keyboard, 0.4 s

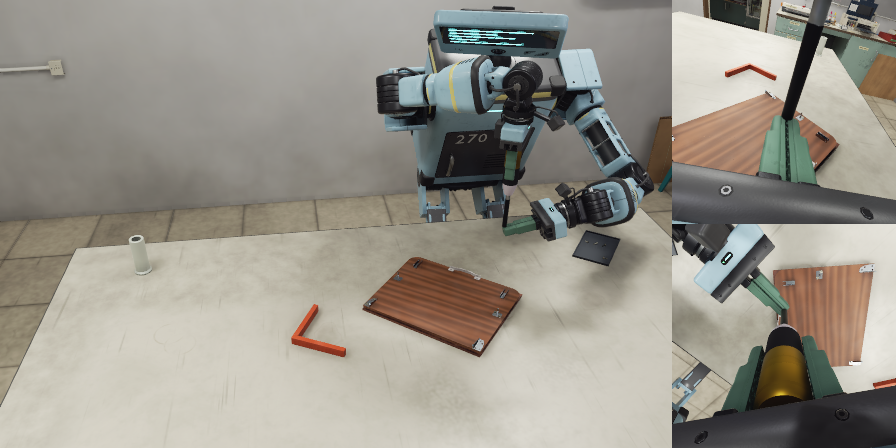R 378 644 1271, 0 100 0, -42 0 -91, 35. L 388 803 1272, -97 23 -7, -7 0 100, 1. Base. Camera 995, -2 52 85, 100 3 0

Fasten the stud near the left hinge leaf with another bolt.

R> x10 L> f1 z14
